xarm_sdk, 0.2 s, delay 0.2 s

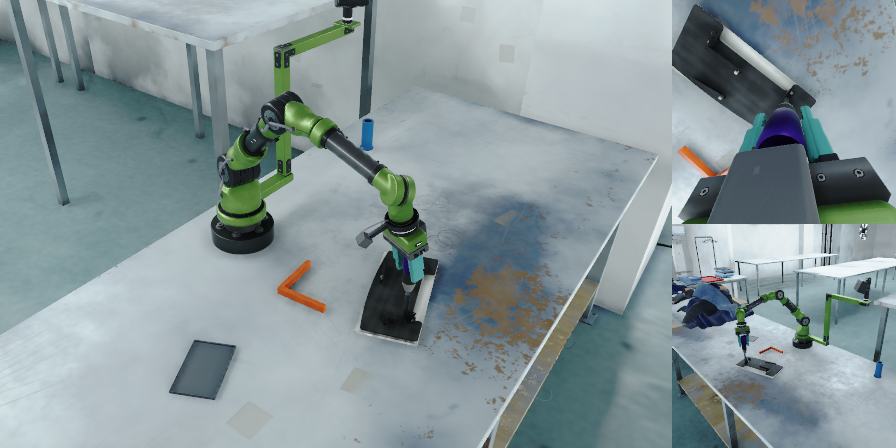R 528 -38 166, 10 22 -97, 92 -39 1, 42. Camera 996 -1009 1005, -47 68 -56, 81 58 3
arm.set_servo_cartesian([528.4, -38.0, 165.8, 179.3, -13.9, 67.3])
arm.set_gripper_position(377)

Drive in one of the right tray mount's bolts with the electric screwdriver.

arm.set_servo_cartesian([528.2, -38.9, 166.8, 179.5, -13.4, 67.2])
arm.set_gripper_position(286)
